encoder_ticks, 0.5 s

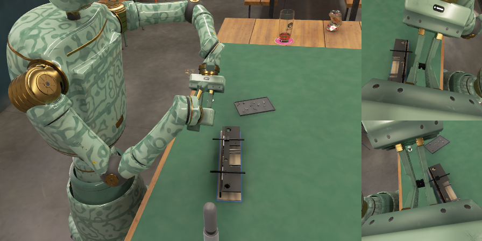R joints 38 3 -17 109 107 -135 8, 465 -14 174, 1 71 -70, 100 -2 0, 18. L joints 93 39 -93 108 117 -50 163, 465 9 186, -1 -71 -70, -100 1 0, 18. Torso joints 280. Base. Camera 691 -845 856, -27 74 -62, 96 27 -9
2485,2081,1852,3289,3262,517,2143,18,3103,2491,989,3278,3377,1474,3898,18,280,0,0,2048

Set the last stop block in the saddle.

2485,2080,1851,3289,3262,517,2144,0,3108,2501,993,3281,3390,1466,3894,34,280,0,0,2048
